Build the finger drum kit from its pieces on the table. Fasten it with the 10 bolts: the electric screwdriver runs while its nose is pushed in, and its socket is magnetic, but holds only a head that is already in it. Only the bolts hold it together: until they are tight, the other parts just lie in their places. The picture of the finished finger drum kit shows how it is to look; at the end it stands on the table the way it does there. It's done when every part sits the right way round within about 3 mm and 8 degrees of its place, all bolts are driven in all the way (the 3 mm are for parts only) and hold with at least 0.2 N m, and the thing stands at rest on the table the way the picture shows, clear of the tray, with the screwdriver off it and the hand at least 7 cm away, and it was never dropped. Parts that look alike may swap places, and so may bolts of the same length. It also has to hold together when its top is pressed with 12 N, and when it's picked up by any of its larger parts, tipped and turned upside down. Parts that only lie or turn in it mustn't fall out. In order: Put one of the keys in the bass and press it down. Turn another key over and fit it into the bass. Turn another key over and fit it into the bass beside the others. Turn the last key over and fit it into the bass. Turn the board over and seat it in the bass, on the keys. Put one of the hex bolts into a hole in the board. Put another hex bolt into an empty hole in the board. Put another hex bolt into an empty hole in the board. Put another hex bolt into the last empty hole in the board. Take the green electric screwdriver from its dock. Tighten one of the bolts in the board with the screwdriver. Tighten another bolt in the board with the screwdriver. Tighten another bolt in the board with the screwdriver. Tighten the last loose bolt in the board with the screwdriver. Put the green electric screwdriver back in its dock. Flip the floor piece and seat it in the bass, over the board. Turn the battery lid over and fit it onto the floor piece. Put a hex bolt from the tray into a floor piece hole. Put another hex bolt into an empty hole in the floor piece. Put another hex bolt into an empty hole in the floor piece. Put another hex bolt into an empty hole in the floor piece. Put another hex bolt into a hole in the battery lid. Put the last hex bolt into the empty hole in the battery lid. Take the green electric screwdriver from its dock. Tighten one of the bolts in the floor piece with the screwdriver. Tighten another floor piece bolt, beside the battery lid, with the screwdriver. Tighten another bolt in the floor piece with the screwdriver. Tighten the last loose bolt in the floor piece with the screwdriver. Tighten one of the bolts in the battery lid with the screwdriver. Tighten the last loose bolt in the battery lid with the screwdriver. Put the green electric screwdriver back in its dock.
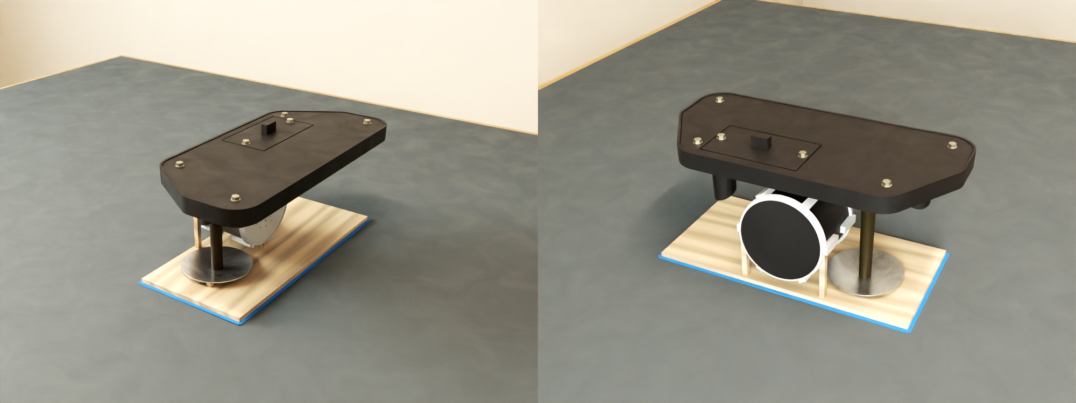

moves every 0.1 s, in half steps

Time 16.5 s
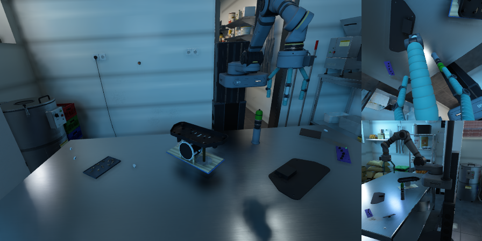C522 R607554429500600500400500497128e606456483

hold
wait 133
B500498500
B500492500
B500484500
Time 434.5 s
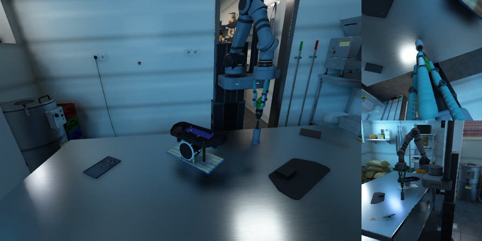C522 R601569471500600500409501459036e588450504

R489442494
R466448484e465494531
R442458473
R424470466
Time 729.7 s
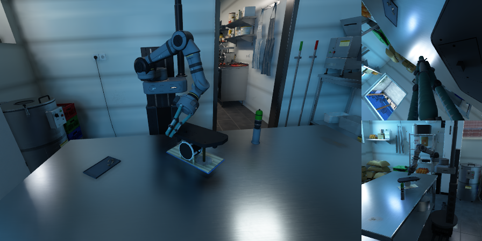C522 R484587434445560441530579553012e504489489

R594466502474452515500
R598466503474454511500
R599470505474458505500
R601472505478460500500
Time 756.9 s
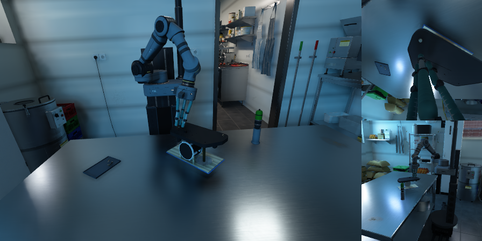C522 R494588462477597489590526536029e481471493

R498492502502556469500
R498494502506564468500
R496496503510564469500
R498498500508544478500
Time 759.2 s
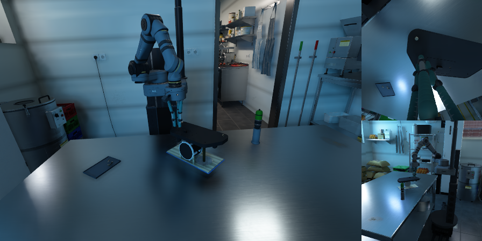C522 R491588462501600501598499521017e466469490

R498508498
R500508498
R500508498
R500508500
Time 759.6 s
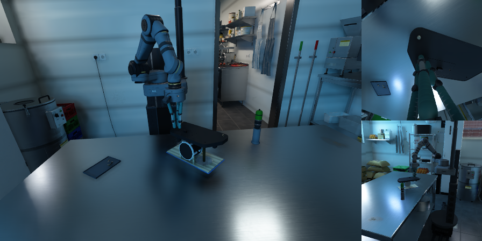C522 R490590461501600500597499525017e467470489

R500508500
R500508502
R500508500
R500500500
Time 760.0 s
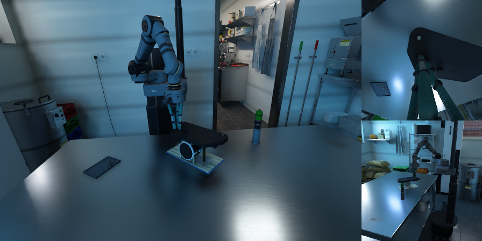C522 R490591461500600500597500525017e467470488

hold
hold
hold
hold
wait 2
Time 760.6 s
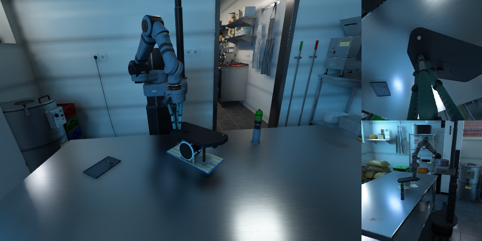C522 R490591461500600500597499525017e467470488

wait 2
R502500500500500500490
hold
R500502498
hold
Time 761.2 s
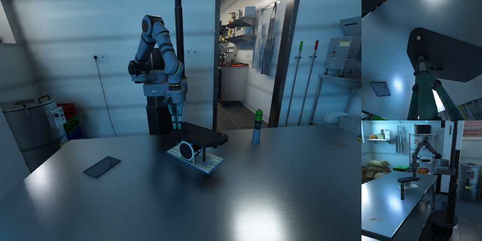C522 R491591461500600500597499525013e467470488

hold
R500502500
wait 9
R500500500
R498486502501498506500
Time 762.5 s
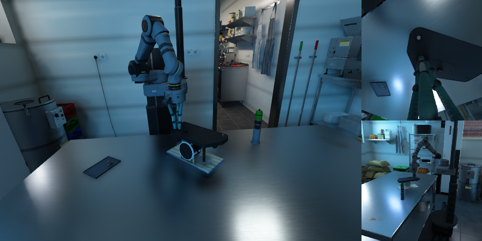C522 R490591461500600501597500525012e467470488

R495472505501498516500
R489474506497494535500
R483482507490488555500
R482488503482484563500
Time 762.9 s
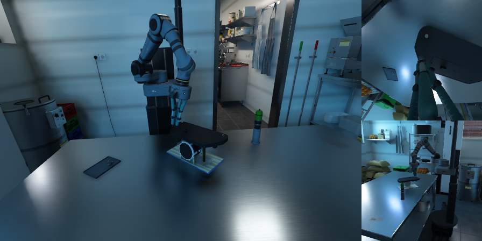C522 R487586462472596496591528531012e477469490

R484492501474482564500
R486494503469478559500
R488492500466474554500
R488492500463470552500
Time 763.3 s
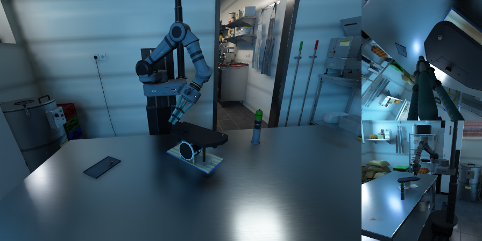C522 R484584463439572468565569533012e500478496

R490494500463466550500e595576561
R494494499464460546500
R496492499466460543500
R496498501471462538500
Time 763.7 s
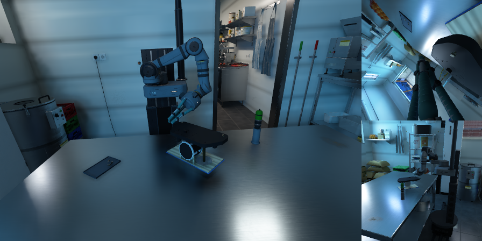C522 R483583462434537435528593524012e519495510

R496508503477468531500
R498506500487482517500
hold
hold
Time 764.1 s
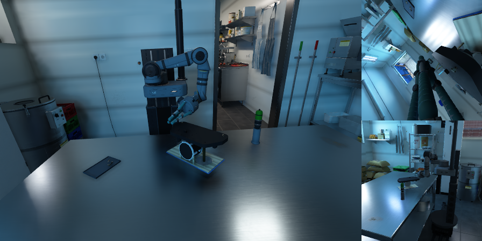C522 R482584462439524425515597519012e526507518

R500500500502500500500
hold
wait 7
R502502498
R508504488
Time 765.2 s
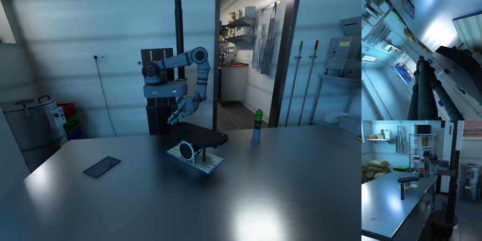C522 R482584462439525425515597519012e526507518

R514506479
R519508472
R519510472498500500500
R513512481
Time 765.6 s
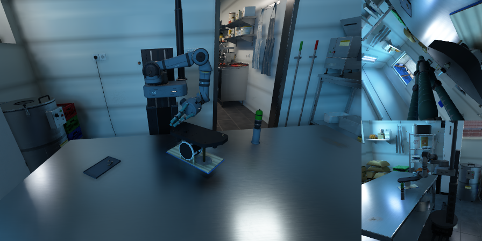C522 R486586457438524425515597519012e528509513

R508514490
hold
hold
hold
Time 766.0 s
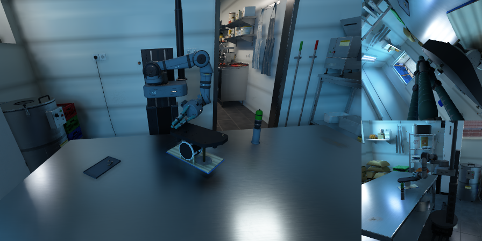C522 R487587456439524425515597519012e528511512

hold
hold
R500502500
R500504500
R500506500
